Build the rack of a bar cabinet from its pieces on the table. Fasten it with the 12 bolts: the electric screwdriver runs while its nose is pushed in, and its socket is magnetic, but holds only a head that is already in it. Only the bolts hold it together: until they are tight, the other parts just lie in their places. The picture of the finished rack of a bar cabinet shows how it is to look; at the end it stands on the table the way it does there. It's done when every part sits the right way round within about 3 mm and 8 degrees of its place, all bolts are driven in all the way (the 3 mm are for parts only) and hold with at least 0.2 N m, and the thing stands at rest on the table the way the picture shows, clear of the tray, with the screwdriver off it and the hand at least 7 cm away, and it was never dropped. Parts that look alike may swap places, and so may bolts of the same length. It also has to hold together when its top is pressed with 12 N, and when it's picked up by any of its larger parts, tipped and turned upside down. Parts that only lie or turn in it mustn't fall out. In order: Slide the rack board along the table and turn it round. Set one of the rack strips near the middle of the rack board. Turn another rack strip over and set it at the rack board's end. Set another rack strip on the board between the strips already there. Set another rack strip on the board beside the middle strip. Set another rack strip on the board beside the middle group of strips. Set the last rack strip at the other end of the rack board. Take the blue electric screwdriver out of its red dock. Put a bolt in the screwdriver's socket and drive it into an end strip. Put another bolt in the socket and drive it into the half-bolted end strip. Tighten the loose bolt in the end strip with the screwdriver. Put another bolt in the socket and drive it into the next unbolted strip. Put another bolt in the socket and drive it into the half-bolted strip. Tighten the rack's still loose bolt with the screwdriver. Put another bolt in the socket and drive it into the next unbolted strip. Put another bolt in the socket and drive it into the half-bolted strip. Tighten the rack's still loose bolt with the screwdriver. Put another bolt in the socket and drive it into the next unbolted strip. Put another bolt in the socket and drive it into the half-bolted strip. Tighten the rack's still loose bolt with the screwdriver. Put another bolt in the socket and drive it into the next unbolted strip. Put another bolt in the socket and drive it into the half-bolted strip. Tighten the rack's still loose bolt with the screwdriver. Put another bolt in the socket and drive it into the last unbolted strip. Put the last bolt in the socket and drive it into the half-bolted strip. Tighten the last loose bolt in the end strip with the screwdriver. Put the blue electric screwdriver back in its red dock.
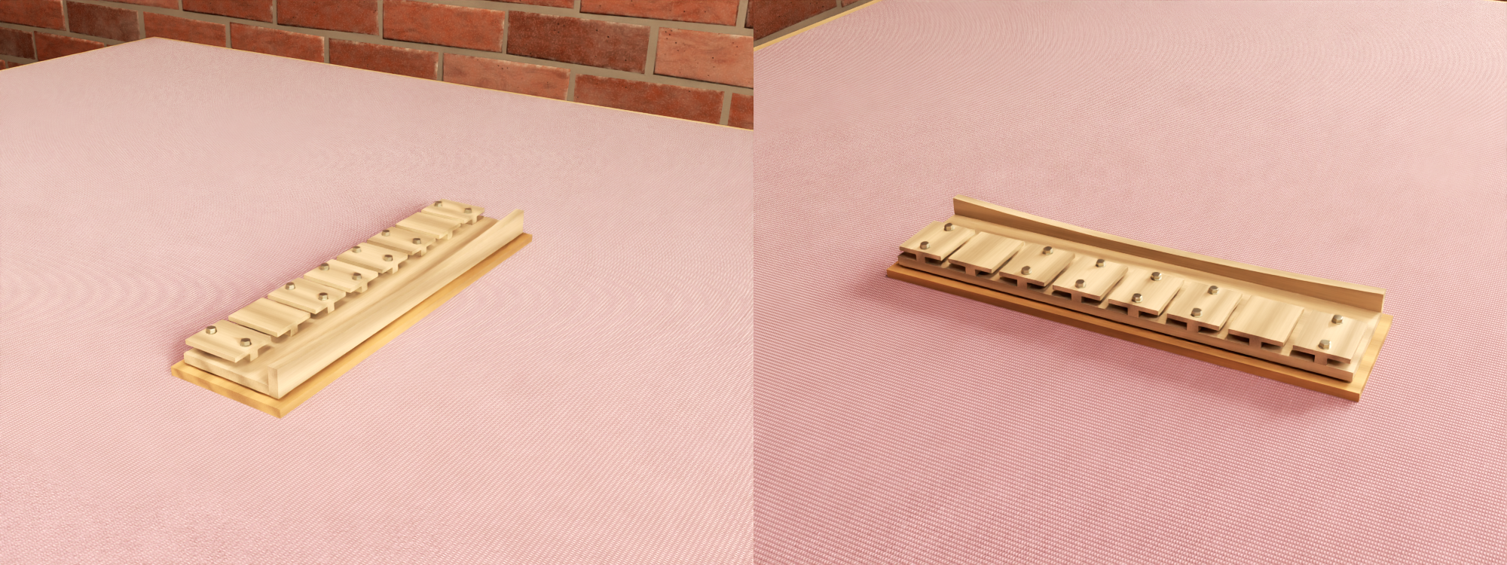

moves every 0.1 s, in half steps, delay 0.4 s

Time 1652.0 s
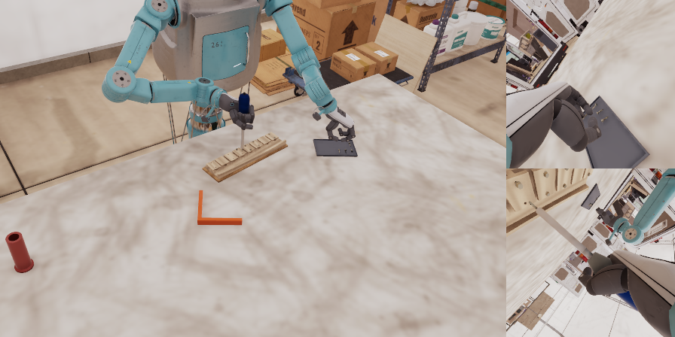C540 R512719569527504404596501527000t537563603i519534573m505533572e411697583 L595753599500600500400500504000t518464606i518442608m506456574e567715673

R501500489
R500502496m500511485
R500502500
R499502502
R501502503i503512483
R500504500
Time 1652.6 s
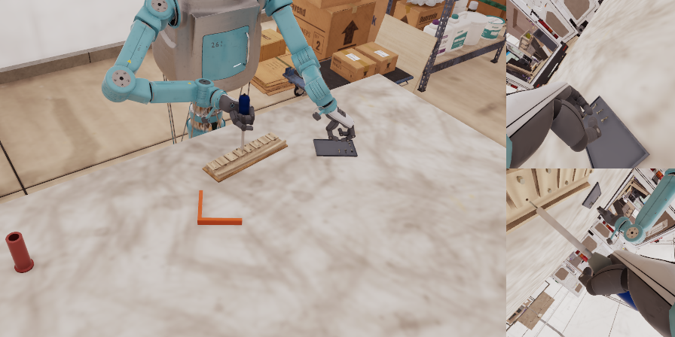C540 R512719567527504404596501527000t537563603i519534573m506533572e410696583 L595753599500600500400500504000t518464606i518442608m506456574e567715673

R500502500
hold
R500500500
R500502500
R500502500e505496498
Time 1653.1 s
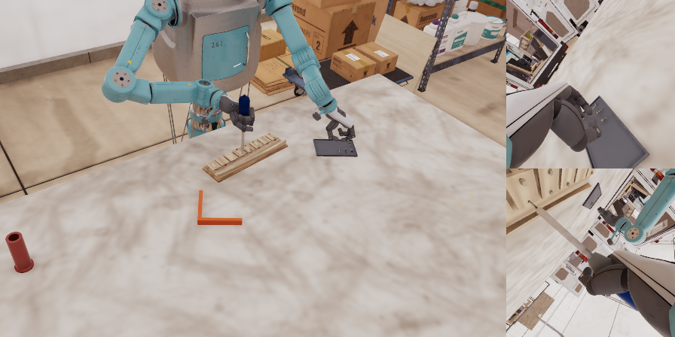C540 R512720567527504404596501527000t537563603i520534573m506533572e410697583 L595753599500600500400500504000t518464606i518442608m506456574e567715673

R500502500
hold
hold
hold
hold
